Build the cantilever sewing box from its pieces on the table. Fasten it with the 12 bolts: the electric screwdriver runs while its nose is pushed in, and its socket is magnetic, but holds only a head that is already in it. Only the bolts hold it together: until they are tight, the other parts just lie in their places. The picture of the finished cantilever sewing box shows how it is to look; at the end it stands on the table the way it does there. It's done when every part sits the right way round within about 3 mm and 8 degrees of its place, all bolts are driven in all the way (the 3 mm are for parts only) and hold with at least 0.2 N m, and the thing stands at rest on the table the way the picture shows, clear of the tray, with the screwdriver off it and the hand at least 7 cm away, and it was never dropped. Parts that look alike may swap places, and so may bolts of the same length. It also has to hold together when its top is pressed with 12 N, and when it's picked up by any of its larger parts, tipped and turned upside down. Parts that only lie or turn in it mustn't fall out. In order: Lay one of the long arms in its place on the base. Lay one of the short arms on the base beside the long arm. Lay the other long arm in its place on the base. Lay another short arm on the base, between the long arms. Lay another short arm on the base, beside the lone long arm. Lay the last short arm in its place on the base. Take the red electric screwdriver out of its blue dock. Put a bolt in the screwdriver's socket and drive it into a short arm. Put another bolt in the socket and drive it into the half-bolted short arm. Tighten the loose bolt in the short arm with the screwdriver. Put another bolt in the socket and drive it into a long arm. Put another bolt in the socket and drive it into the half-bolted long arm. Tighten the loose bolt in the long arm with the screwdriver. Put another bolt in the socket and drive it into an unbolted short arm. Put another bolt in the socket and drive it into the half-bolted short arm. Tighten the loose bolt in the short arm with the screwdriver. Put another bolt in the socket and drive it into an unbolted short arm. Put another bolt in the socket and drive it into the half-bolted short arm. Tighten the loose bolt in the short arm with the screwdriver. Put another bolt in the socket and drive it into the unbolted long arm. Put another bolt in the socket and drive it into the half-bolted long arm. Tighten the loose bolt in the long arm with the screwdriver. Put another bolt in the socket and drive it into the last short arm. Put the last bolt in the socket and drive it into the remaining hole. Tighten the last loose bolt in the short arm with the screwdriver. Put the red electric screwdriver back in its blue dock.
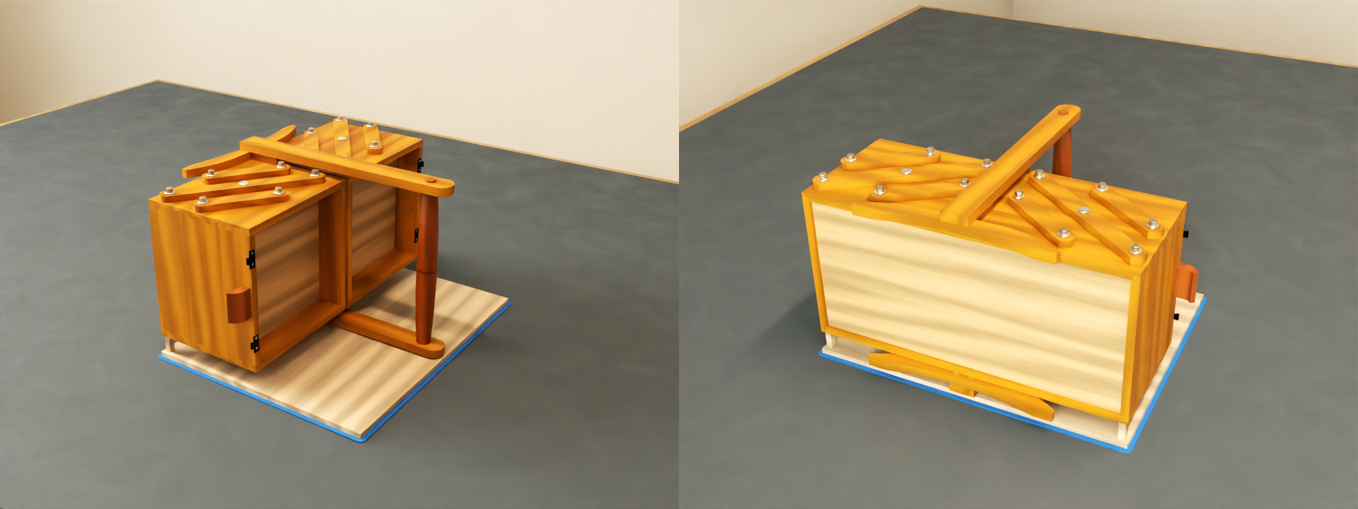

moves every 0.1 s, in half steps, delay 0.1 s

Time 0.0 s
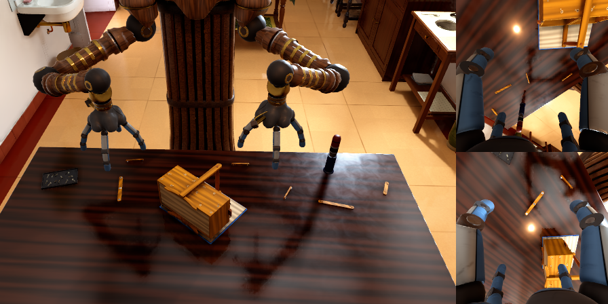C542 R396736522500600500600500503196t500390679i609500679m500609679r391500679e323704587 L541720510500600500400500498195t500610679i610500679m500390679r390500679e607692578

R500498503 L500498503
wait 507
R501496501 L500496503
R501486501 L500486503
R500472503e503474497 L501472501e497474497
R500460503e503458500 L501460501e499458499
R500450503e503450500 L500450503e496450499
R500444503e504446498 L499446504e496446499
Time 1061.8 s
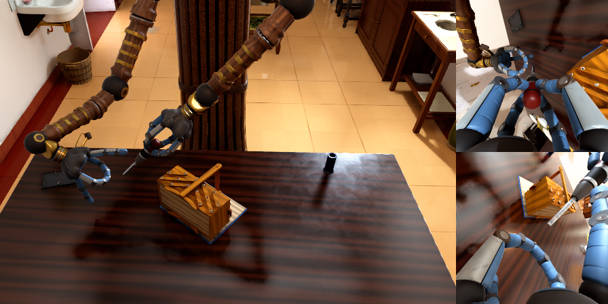C542 R391764508582557495505483402000t500493662i638500664m500507663r362500664e383722604 L433730516428567481544565562028t500523677i522500677m501476678r476500678e554608550

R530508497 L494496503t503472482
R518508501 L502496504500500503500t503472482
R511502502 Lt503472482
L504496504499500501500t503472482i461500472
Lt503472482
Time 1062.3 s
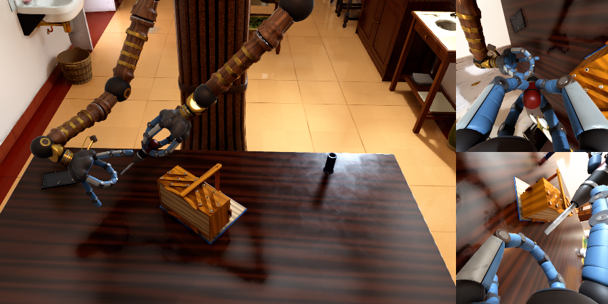C542 R396766507584554495506481402000t500493662i638500664m500507663r362500664e386724604 L432730516427566481543566562028t500523677i522500677m501476678r476500678e554610550

Lt503472482
Lt503472482
Lt503472482
Lt503472482
Lt503472482
Lt503472482
Lt503472482
Lt503472482
Lt503472482
Lt503472482
Lt503472482
Lt503472482
Lt503472482
Lt503472482
Lt503472482
Lt503472482
Lt503472482
Lt503472482
Lt503472482m500542470
Lt503472482
Lt503472482i461500471
Lt503472482
Lt503472482
Lt503472482
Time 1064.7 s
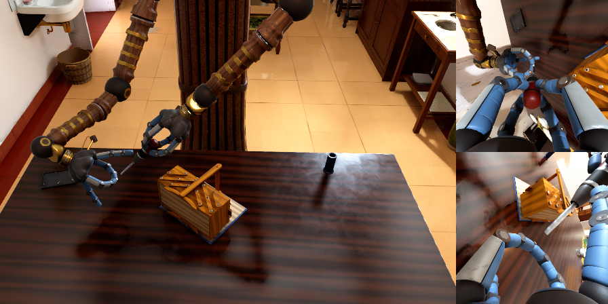C542 R396766507584554495506481402000t500493662i638500664m500507663r362500664e386724604 L432730516427566480543566562028t500523677i522500677m501476678r476500678e554609550

Lt503472482
Lt503472482
Lt503472482
Lt503472482
Lt503472482
Lt503472482
Lt503472482
Lt503472482
Lt503472482
Lt503472482
Lt503472482
Lt503472482
Lt503472482
Lt503472482
Lt503472482
Lt503472482
L499500501t503472482
L494506500t503472482
L490510499t503472482
R501498501 L487512499t503472482
L487510499t503472482e494530495
L489508500t503472482
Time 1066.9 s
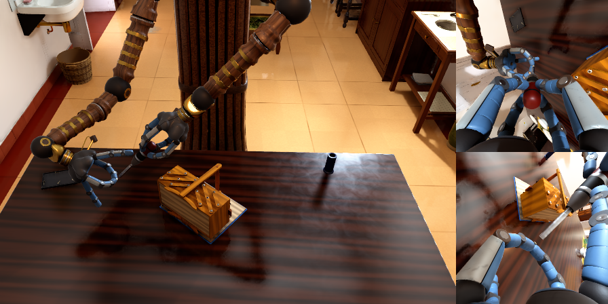C542 R396766507584554495506481402000t500493662i638500664m500507663r362500664e386724603 L429733515427566481543566562028t500523677i522500677m501476678r476500678e552612549

R503496503 L494504500t503472482
Lt503472482
Lt503472482
Lt503472482
Lt503472482
Lt503472482
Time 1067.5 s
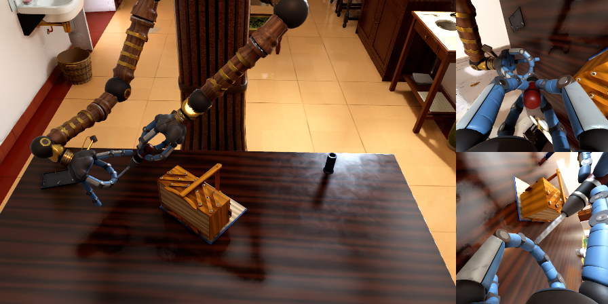C542 R396766506584554495506481402000t500493662i638500664m500507663r362500664e386724603 L427735515427566480543566562028t500523677i522500677m501476678r476500678e550615548

Lt503472482
Lt503472482
Lt503472482
Lt503472482
Lt503472482
Lt503472482
Lt503472482
Lt503472482
Lt503472482
Lt503472482
Lt503472482
Lt503472482r536501474
Lt503472482
Lt503472482
Lt503472482
Lt503472482r536501475
Lt503472482
Lt503472482
Lt503472482
Lt503472482
Lt503472482
Lt503472482r536500475
Lt503472482
Lt503472482
Lt503472482
Lt503472482
Lt503472482
Lt503472482
Lt503472482
Lt503472482
Lt503472482
Lt503472482
Lt503472482i461501471
Lt503472482
Lt503472482
Lt503472482
Lt503472482
L502498504t503472482
L499498504t503472482
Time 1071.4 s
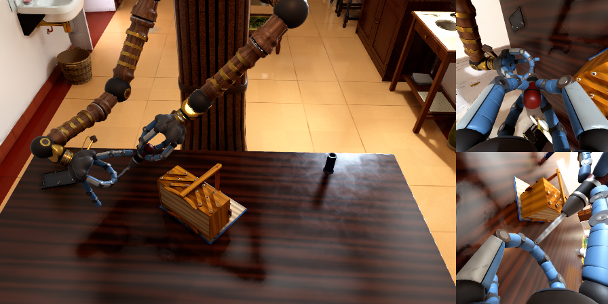C542 R396766506584554495506481402000t500493662i638500664m500507663r362500664e386724603 L427735515427566480543566562028t500523677i522500677m500476678r476500678e550615548

Lt503472482e504518498
L500498503499502501500t503472482
L503498503490510499500t503472482
L504496501479520497500t503472482
L503496503474524495500t503472482
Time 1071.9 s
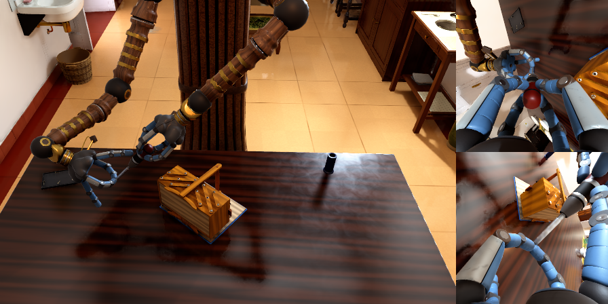C542 R396766506584554495506481402000t500493662i638500664m500507663r362500664e386725604 L427735515427566481545567558028t500523677i522500677m500476678r476500678e551616548

L503496503474524495500t503472482
L503496503476524494500t503472482
L503498503476524494500t503472482
L501496501474524495500t503472482
L503496503473526494500t503472482
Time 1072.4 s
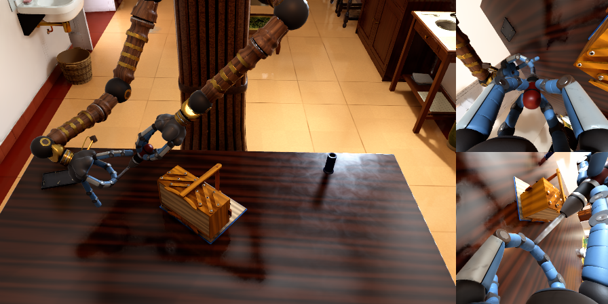C542 R396766506584554495506481402000t500493662i638500664m500507663r362500664e386725603 L427735515427566482560575529028t500523677i522500677m501476678r476500678e551616548

L503496503473526494500t503472482i461500472
L501496501474524495500t503472482
L501498501476524494500t503472482
L503498500476524494500t503472483
L503496503474524495500t503472482
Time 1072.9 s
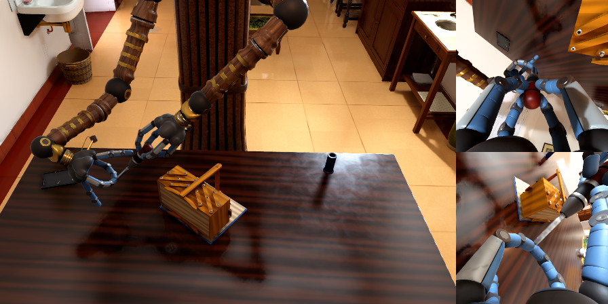C542 R396766506584554495506481402000t500493662i638500664m500507663r362500664e386725603 L427735515427566484568573494028t500523677i522500677m501476678r476500678e550616548

L503496503474524495500t503472482
Rm501496497 L501496501474524495500t503472482
L501496501476524494500t503472482
L503498503476524494500t503472482
L503498503476524494500t503472482
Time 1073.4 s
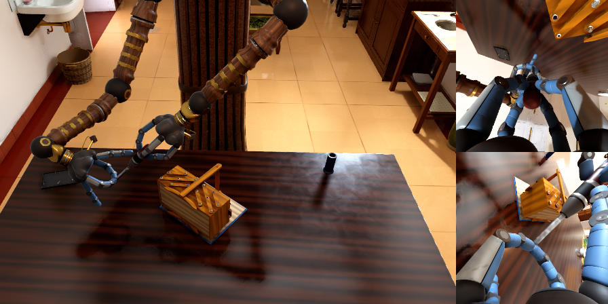C542 R396766506584554495506481402000t500493662i638500664m500507662r362500664e386725603 L427735514427567485567564461028t500523678i522500677m501476678r476500678e550616548

L503496503484516496500t503472482
Lt503472482
L502496504499500501500t503472482
Lt503472482
Lt503472482
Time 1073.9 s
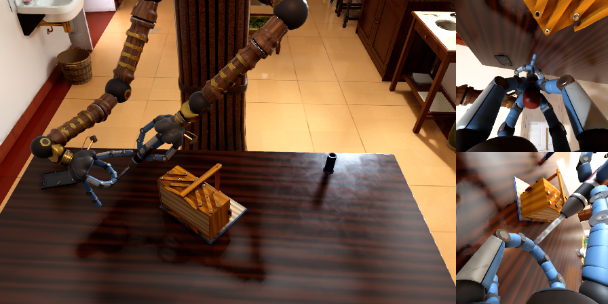C542 R396766506584554495506481402000t500493662i638500664m500507662r362500664e386725603 L427735514427567485563556446028t500523678i522500677m501476678r476500678e550616548

Lt503472482
Lt503472482
Lt503472482
L503498503501498501500t503472482
L502498504513488504500t503472482
L502496504521480506500t503472482
L502496504524476506500t503472482
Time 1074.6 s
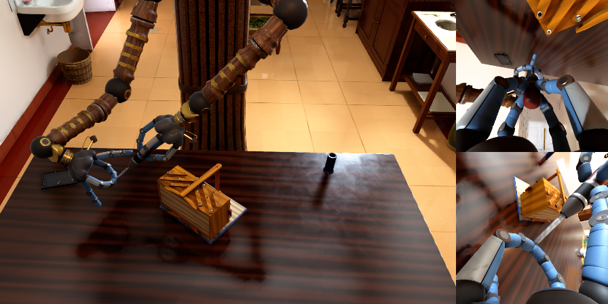C542 R396766506584554495506481402000t500493662i638500664m500507662r362500664e386725603 L427736514427567485564559451028t500523678i522500677m501476678r476500678e550616548

L502496504526474507500t503472482
L500496506526476507500t503472482
L502498504524476506500t503472482
R503496503 L502498504524476506500t503472482
L502496504526476507500t503472482
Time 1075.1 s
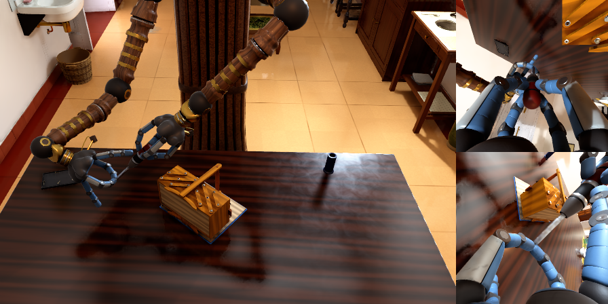C542 R396766506584554495506481402000t500493662i638500664m500507663r362500664e386725603 L427736514427566484568571483028t500523678i522500677m501476678r476500678e551616548

L502496504526474507500t503472482
L502496504524476506500t503472482
L502496504524476506500t503472482
L502496504524476506500t503472482
L502496504523476508500t503472482
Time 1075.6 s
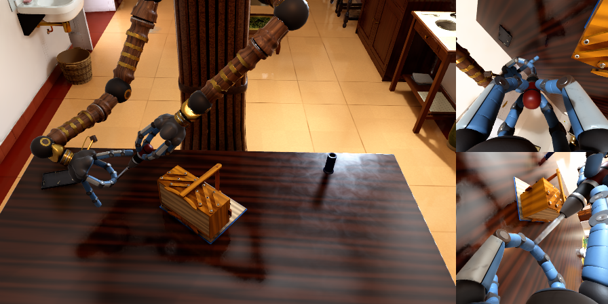C542 R396766507584554495506481402000t500493663i638500664m500507663r362500664e386725604 L427735515427566483564575518028t500523678i522500677m501476678r476500678e551616548

L502496504524476509500t503472482
L503496503526476507500t503472482
L503496503524476506500t503472482i460500471
L502496504524476506500t503472482
L500498506521478506500t503472482
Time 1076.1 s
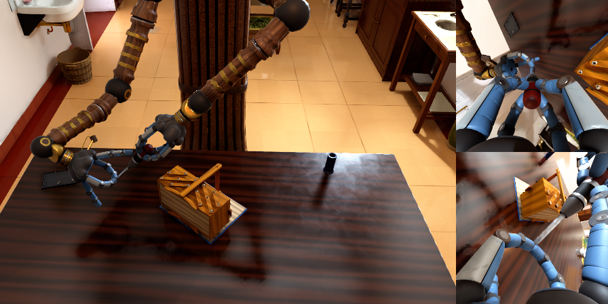C542 R396766506584554495506481402000t500493663i638500664m500507663r362500664e386725604 L427735515427566481551571549028t500523678i522500677m501476678r476500678e552617548

L502498504513486504500t503472482i461500472
Lt503472482
L501496501t503472482
Lt503472482
Lt503472482
Lt503472482
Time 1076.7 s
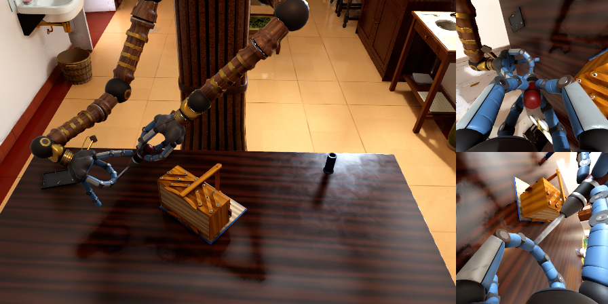C542 R396766507584554495506481402000t500493663i638500664m500507663r362500664e386725603 L426735515428566480543566562028t500523678i522500677m500476678r476500678e551617548

Lt503472482
L503496503t503472482
L510490504t503472482
L516484506t503472482i461500471
L519480506t503472482
L519480506t503472482
L516484506t503472482
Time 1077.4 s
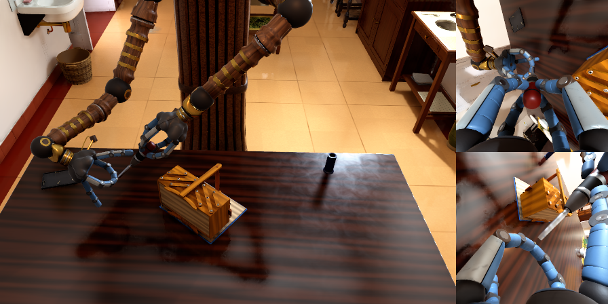C542 R396766507584554495506481402000t500493663i638500664m500507663r362500664e386725604 L429732516428566480543566562028t500523678i522500677m500476678r476500678e554614549

L514486505t503472482
Lt503472482
Lt503472482
Lt503472482
Lt503472482
R503498503 L503496503500500503500t503472482
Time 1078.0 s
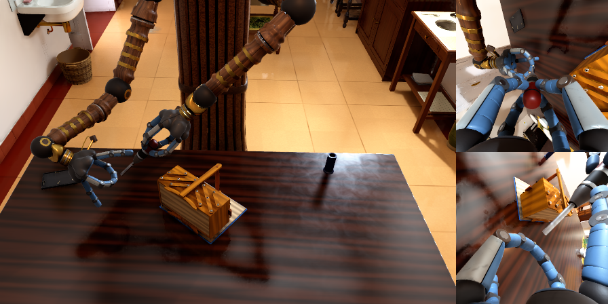C542 R396766507584554495506481402000t500493663i638500664m500507663r362500664e386725603 L431731516428566480543566562028t500523678i522500677m500476678r476500678e556612550

Lt503472482
Rm500496497 L503496503t503472482
Lt503472482
Lt503472482
Lt503472482
Lt503472482
Lt503472482
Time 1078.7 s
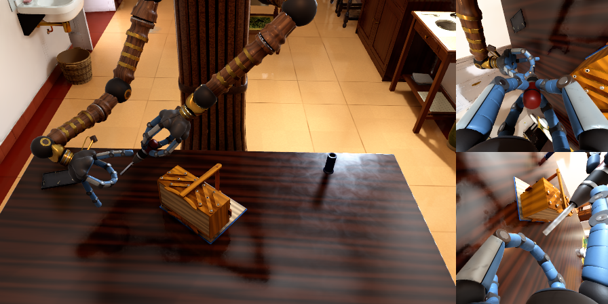C542 R396766507584554495506481402000t500493663i638500664m500507663r362500664e386725604 L431731516427566481543566562028t500523678i522500677m500476678r476500678e557613549

Lt503472482
Lt503472481
Lt503472481
Lt503472482
Lt503472482
Lt503472482
Lt503472482
Lt503472482
Lt503472482
Lt503472482
Lt503472482
Lt503472482
Lt503472482
Lt503472482
Lt503472482
Lt503472482
Lt503472482
Lt503472482
Lt503472482
Lt503472482
Lt503472482
Lt503472482
Lt503472482
Lt503472482
Lt503472482
Lt503472482
Lt503472482i461501472
Lt503472482
L497502500t503472482
L493508499t503472482
L490512499t503472482
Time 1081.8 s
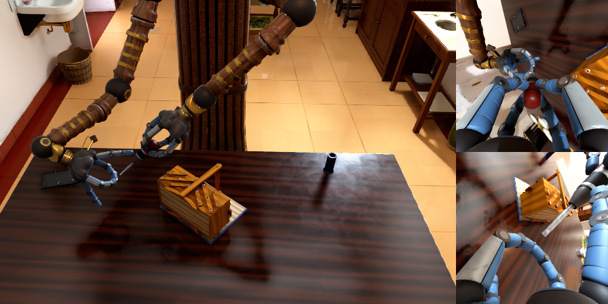C542 R396766507584554495506481402000t500493663i638500664m500507663r362500664e386725604 L430732516427566481543566562028t500523677i522500677m500476678r476500678e557614549

L489510498t503472482
L490508499t503472482
L493504502t503472482
L499500501t503472482
Lt503472482
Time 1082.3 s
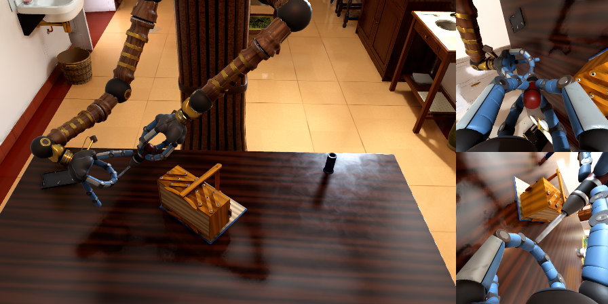C542 R396766507584554495506481402000t500493663i638500664m500507663r362500664e386725604 L427735515427566481543566562028t500523677i522500677m500476678r476500678e553617548

Lt503472482
Lt503472482
R500496503 Lt503472482
Lt503472482
Lt503472482
Lt503472482
Lt503472482
Lt503472482
Lt503472482
Rm499496497 Lt503472482m501542470
Lt503472482
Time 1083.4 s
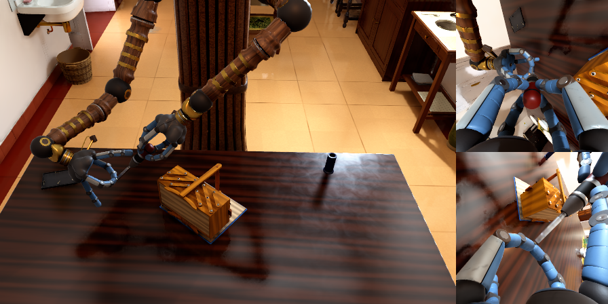C542 R396766507584554495506481402000t500493663i638500664m500507663r362500664e386725604 L427735515427566481543566562028t500523677i522500677m500476678r476500678e553617548

Lt503472482
Lt503472482i461500472
Lt503472482
Lt503472482
Lt503472482
Lt503472482
Lt503472482
Lt503472482
Lt503472482
Lt503472482
Lt503472482
Lt504472482
Lt504472482m500542470
Lt504472482
Lt504472482
Lt504472482
Lt504472482
L500498503t504472482
Rt500503497 L499500501t504472482
L499502501t504472482
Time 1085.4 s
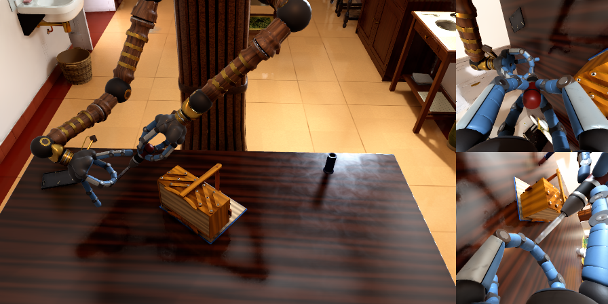C542 R396766507584554495506481402000t500493663i638500664m500507663r362500664e386725604 L427735515427566481543566562028t500523677i522500677m501476678r476500678e553618548

Lt504472482
L502496504493506499500t504472482
L502496504483516495500t504472482
L501498501476522494500t504472482
L501498501474524495500t504472482
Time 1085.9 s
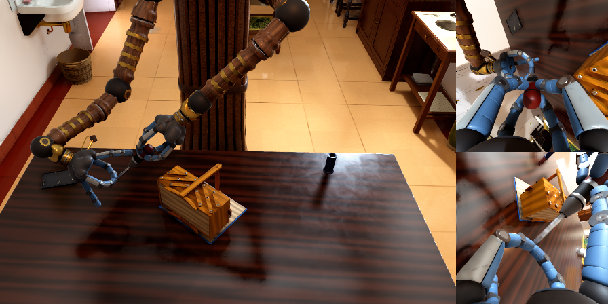C542 R396766507584554495506481402000t500493662i638500664m500507662r362500664e386725604 L427735515427566481549570552028t500523677i522500677m501476678r476500678e552617548

L503498503474524495500t504472482
L503496503474524495500t504472482
L503496503474524493500t504472482
L501496501474524493500t504472482
L501496501474524495500t504472482
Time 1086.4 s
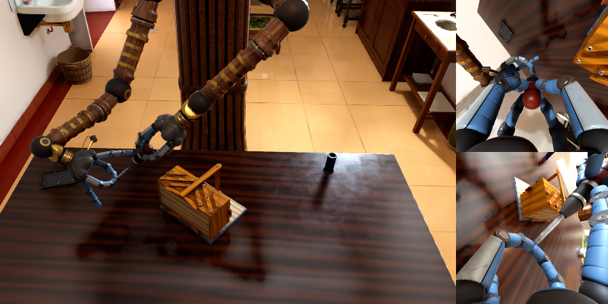C542 R396766507584554495506481402000t500493662i638500664m499507662r362500664e386725604 L427736515427566482563575521028t500523677i522500677m500476678r476500678e551617548

L501498501474524495500t504472482
L504498501474524493500t504472482
Rm500496498 L503496503474524493500t504472482
L501496501474524495500t504472482
L501496501474524495500t504472482
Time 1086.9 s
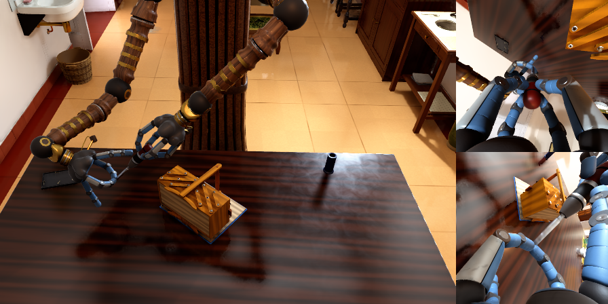C542 R396766507584554495506481402000t500493663i638500664m499507663r362500664e386725604 L427736515427566483568572487028t500523677i522500677m501476678r476500678e551616548

L503496500476524494500t504472482
L501496501474524493500t504472482i462500473
L501496501473524494500t504472482
L502496504474524495500t504472482
L503498503480518495500t504472482
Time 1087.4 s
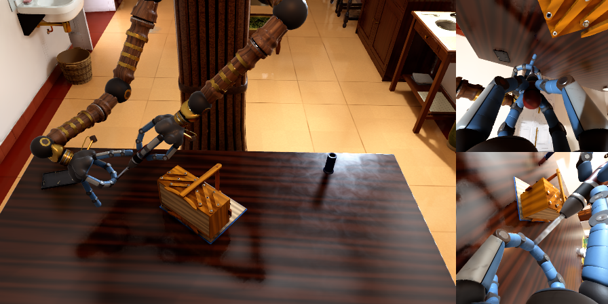C542 R396766507584554495506481402000t500493663i638500664m499507663r362500664e386725604 L427736514427567484565560454028t500523677i522500677m501476678r476500678e550616548

L503498503491508498500t504472482i461500472
Lt504472482
Lt504472482i462500473
Lt504472482
Rm501497497 Lt504472482
Lt504472482i461500472
Lt504472482
L503496503504496501500t504472482
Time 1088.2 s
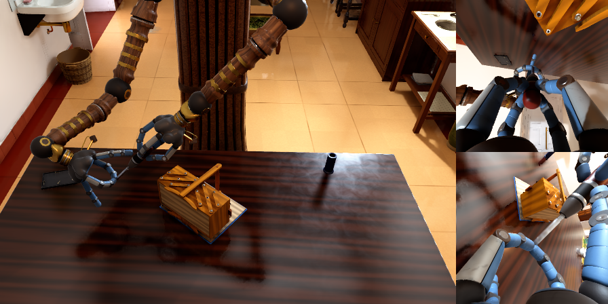C542 R396766507584554495506481402000t500493662i638500664m500507662r362500664e386725604 L427736514427567485563556447028t500523677i522500677m501476678r476500678e550616548

L503496503514486505500t504472482i462500473
L502498504521478506500t504472482
L502498504524476506500t504472482
L500496503526474507500t504472482i461500472
Rm501496497 L500496503526474507500t504472482
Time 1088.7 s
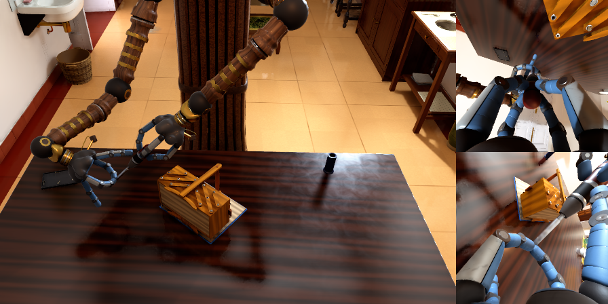C542 R396766507584554495506481402000t500493662i638500664m500507662r362500664e386725604 L427736514427566484567565465028t500523677i522500677m501476678r476500678e551616548

Rt500504497m500495497r501500500 L502496504524476506500t504472482i462500473
Ri499500501m500494496r502500501 L502498504524476506500t504472482e497508497
Rt500505496i498500502m500493495r502500501 L503498503526476507500t504472482i461500472
Rt500506496i497500502r501500501 L503498503526476507500t504472482
Rt500506495i497500502m500492494r502500502 L503498503524476506500t504472482
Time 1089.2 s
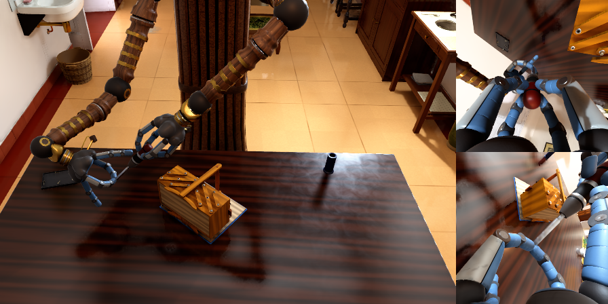C542 R396766507584554495506481402000t500493662i637500665m500507662r364500665e386724603 L427736515427566483567574499028t500523677i522500677m501476678r476500678e551617548

Rm500491493 L500496503524476506500t504472482
Rt500504497m500495497 L500496503526476507500t504472482
Rt500503497i501500499m500496497r499500499 L502498504526476507500t504472482
Ri502500499r498500498 L502498504524476506500t504472482
Ri503500498r497500498 L502496504524476506500t504472482
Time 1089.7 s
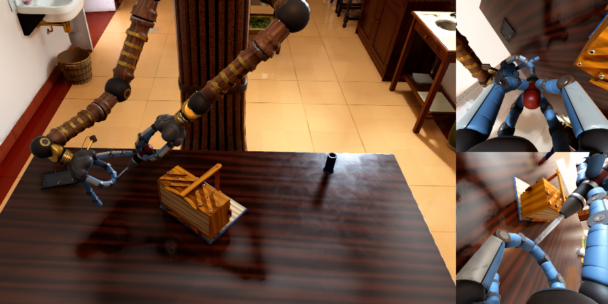C542 R396766507584554495506481402000t500493663i635500666m500507663r365500667e386724604 L427736515427566482558574533028t500523677i522500677m501476678r476500678e552618548

L500496503524476506500t504472482
L501498501526476507500t504472482
L503496503520480505500t504472482
L503496503509490502500t504472482
Rt500504497m500495497 Lt504472482
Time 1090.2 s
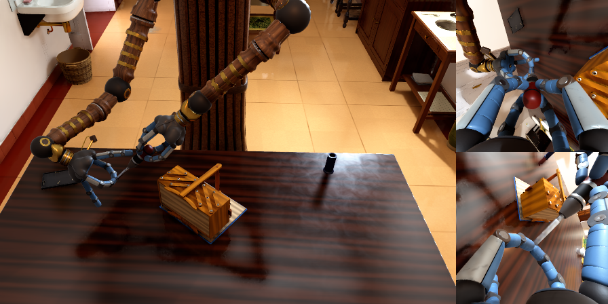C542 R396766507584554495506481402000t500493662i637500664m500508663r362500664e386724604 L426736515427566481544566561028t500523677i522500677m501476678r476500678e552619548

Rt500505496i499500501m500494495r501500501 Lt504472482
Ri498500501m500493495r502500501 Lt504472482
Rt500506495i497500502m500492494 Lt504472482
Rm500491494 Lt504472482
Ri498500501m500491493r502500501 Lt504472482
Rt500507494i498500501m500490492r502500502 L503496503493506499500t504472482
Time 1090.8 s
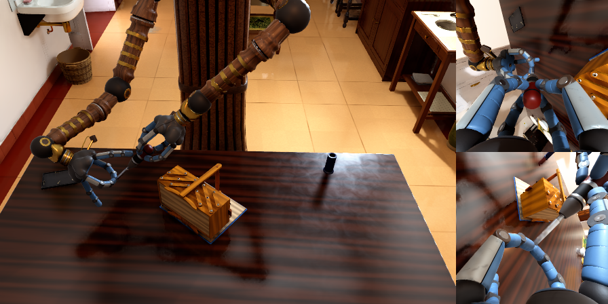C542 R396766507584554495506481402000t500493662i635500666m500507663r365500666e386724604 L426736515427566480543566562028t500523677i522500677m501476678r476500678e552619548

Ri498500501m500489492r502500502 L503496503483516495500t504472482
Rt500508493i498500501m500488491r503500502 L503496503476524494500t504472482
Rt500509493i498500501r502500501 L503496503474526495500t504472482
R503498503t500509492i498500501m500487490r502500501 L504498501474524495500t504472482
Rt500510492i499500501m500486489r502500501 L503498500473524494500t504472482i461500471
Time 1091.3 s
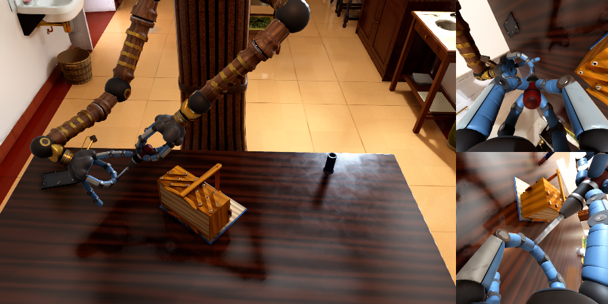C542 R396766507584554495506481402000t500493663i631500668m500507663r368500669e386724604 L426736515427566482554572543028t500523677i522500677m500476678r476500678e552618548

Rt500510491i499500502m500486488 L501496501474524493500t504472482
Rt500509492i498500502m500487489r502500501 L503496503476524494500t504472482i461500472
Rt500507494i499500501m500490492 L503496503474524495500t504472482e494504500
Rt500504496i501500499m500494496r498500499 L504498501473524494500t504472482
Rt500503497i504500497m500496497r495500497 L503496503474524493500t504472482
